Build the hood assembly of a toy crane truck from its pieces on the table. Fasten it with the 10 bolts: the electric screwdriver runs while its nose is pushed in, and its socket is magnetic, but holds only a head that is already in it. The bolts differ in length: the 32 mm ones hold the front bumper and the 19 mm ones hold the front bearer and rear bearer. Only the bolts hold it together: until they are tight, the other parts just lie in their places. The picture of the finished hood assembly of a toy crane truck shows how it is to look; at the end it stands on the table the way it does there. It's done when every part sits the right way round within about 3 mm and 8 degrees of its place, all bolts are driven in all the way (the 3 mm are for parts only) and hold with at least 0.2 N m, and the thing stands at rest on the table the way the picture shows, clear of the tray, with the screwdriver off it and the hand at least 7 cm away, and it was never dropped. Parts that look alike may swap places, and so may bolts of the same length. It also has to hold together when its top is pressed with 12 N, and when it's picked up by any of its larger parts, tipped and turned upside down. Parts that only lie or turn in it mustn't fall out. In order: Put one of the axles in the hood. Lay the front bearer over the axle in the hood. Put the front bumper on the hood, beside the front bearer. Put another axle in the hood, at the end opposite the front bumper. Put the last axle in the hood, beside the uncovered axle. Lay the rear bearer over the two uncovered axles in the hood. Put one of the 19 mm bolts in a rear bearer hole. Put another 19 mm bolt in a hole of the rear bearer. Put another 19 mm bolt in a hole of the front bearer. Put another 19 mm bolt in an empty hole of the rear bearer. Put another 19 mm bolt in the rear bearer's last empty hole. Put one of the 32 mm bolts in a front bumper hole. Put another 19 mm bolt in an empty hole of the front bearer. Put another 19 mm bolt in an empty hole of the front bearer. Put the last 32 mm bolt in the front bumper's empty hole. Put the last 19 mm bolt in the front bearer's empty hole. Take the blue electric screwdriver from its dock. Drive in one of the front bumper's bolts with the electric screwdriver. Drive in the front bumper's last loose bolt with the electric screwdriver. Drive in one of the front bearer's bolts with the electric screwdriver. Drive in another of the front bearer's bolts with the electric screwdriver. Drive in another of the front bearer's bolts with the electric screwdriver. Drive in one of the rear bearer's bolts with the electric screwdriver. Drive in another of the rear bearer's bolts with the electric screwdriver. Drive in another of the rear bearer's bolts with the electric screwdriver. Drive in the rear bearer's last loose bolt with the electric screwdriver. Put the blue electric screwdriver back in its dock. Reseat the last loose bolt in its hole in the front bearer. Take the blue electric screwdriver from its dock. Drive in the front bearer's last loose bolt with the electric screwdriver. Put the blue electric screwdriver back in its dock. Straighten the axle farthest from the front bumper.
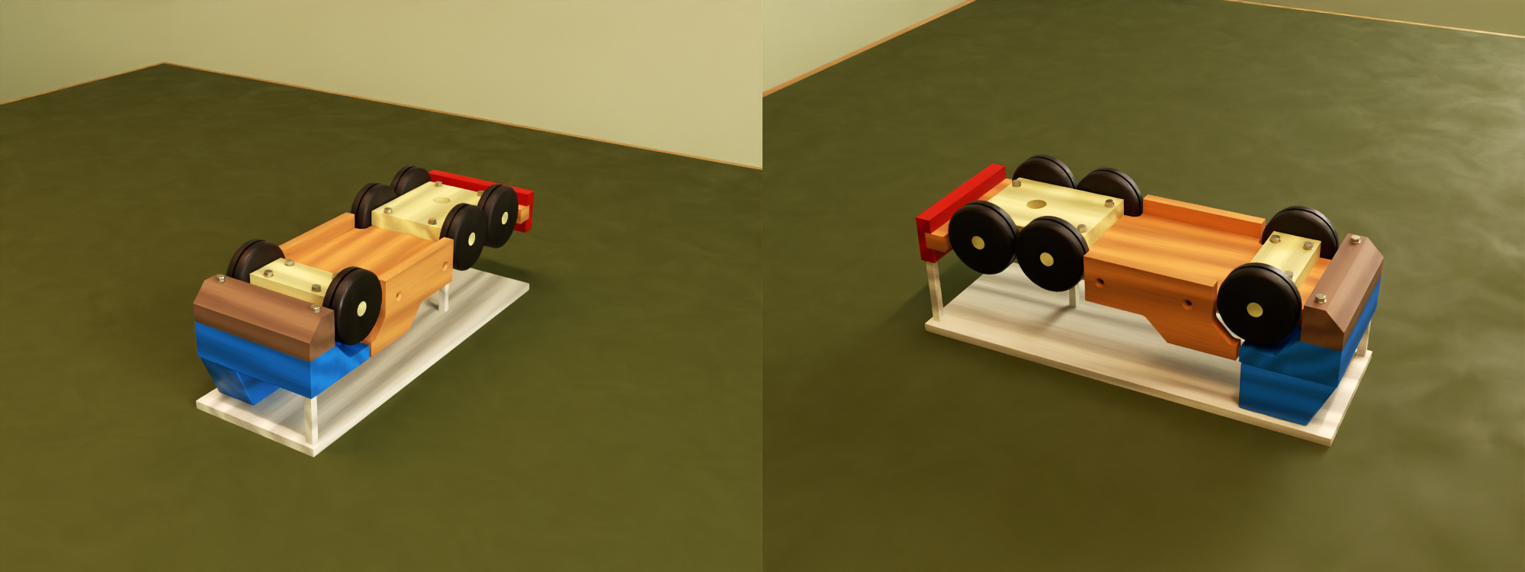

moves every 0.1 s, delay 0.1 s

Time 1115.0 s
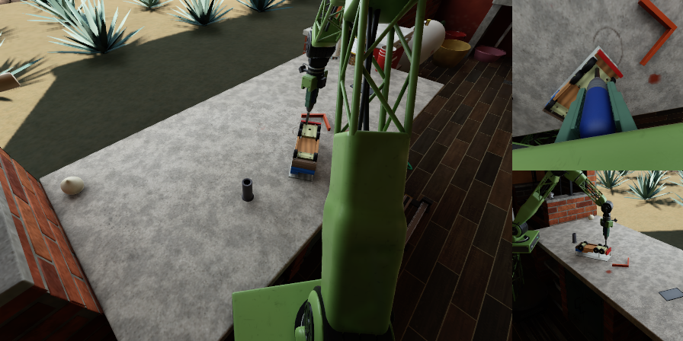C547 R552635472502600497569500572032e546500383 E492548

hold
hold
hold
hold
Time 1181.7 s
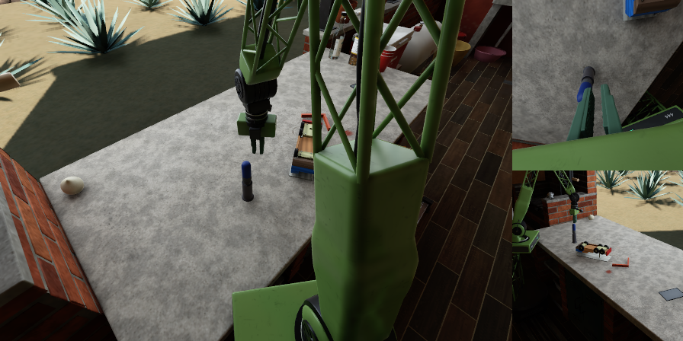C547 R499631393505600500597495474013e518472333 E492548

R527503518506532499500
R527503518506531499500
R527502516506531500500
R526502517506532500500
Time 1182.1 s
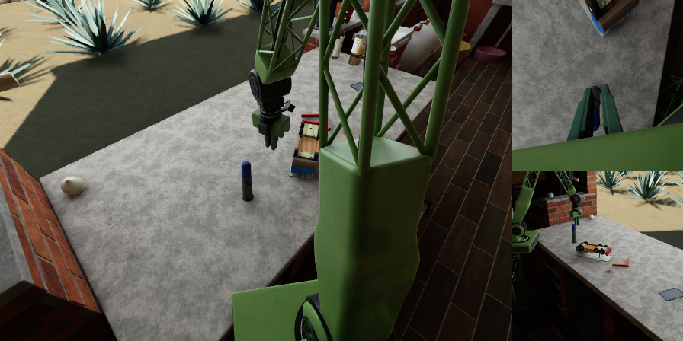C547 R512633402508600506569499428013e523473337 E492548

R527502517506532500500
R527504518506531501500
R527505518507531501500
R527506518507532501500
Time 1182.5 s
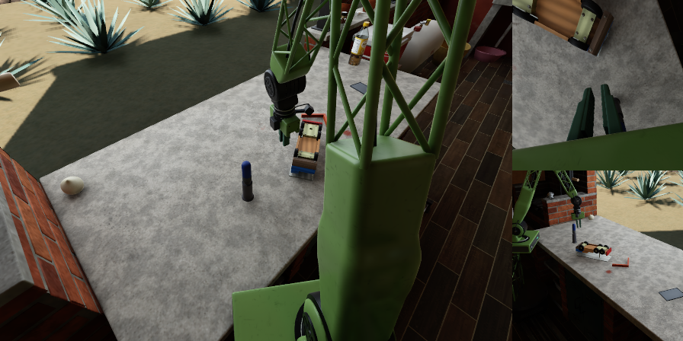C547 R524635410510599511527508404013e528474342 E492548

R526507518506532502500
R527511517505531502500
R526516516505531502500
R522523514503526502500
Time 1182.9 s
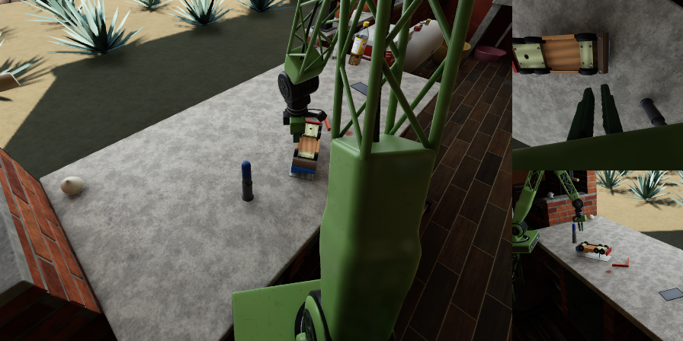C547 R534638417513598513485515402013e533478350 E492548

R518528510500520502500
R511529505499513501500
R506526502498506500500
R502520500
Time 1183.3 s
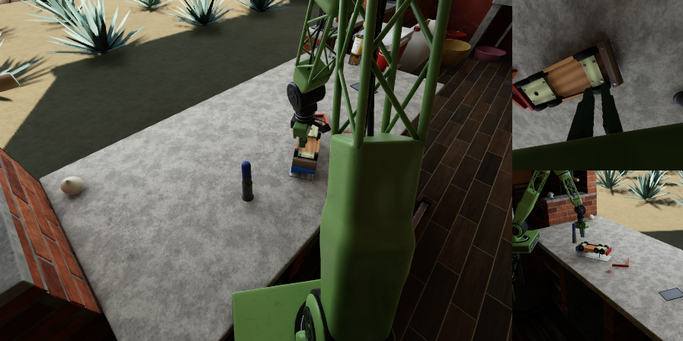C547 R541650420514599509459514410013e535486363 E492548

R500515500
R499510500
R499506500
R500503500
